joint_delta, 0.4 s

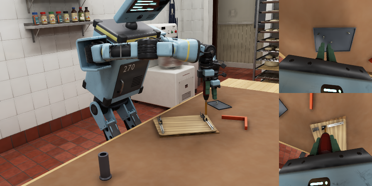R joints 120 -3 -102 61 101 -82 19, 553 54 946, 0 1 -100, 69 -72 -1, 30. L joints 90 67 -86 110 69 -74 -88, 450 371 806, 8 4 -100, 73 -69 3, 9. Torso joints 428. Base. Camera 1174 -1157 1352, -64 71 -29, 75 65 -6

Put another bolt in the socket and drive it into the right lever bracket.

R504501502502501498501470 L517499481446570505455501 T499 B500500500
